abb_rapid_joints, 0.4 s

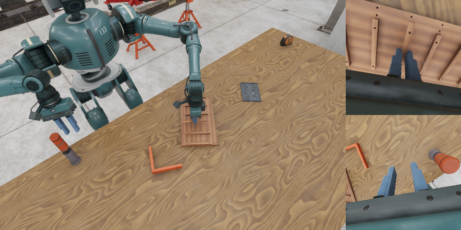R joints 121 68 -106 129 -88 85 -89, 394 -261 244, 29 0 -96, -50 -85 -15, 30. L joints 87 35 -105 75 -88 73 -89, 548 222 47, 0 0 -100, -78 63 0, 8. Torso joints 344. Base. Camera 1018 -216 851, -54 36 -76, 62 78 -7
T_ROB_R: MoveAbsJ [121.2,68.3,-106.5,129.1,-87.6,84.5,-88.6], vmax, fine, tool0;
T_ROB_R: g_MoveTo 29.8;
T_ROB_L: MoveAbsJ [87.2,34.9,-105.2,74.9,-87.9,73.2,-89.1], vmax, fine, tool0;
T_ROB_L: g_MoveTo 8.3;
Set_torso [344.3];
Set_base [0.0,0.0,0.0];

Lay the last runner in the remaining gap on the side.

T_ROB_L: MoveAbsJ [85.2,34.1,-105.3,71.1,-88.1,71.6,-91.7], vmax, fine, tool0;
T_ROB_L: g_MoveTo 0.0;
